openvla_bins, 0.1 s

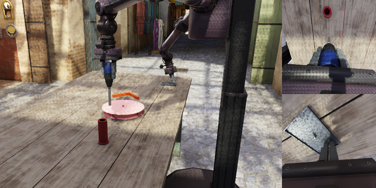R 261 -96 1988, 23 97 9, 63 -22 74, 3. L -141 -80 1078, 0 96 29, -94 -10 32, 37. Base. Camera 1273, 1 -96 -30

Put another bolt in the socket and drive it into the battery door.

128 128 128 128 128 128 9 128 128 128 128 128 128 0 128 128 128
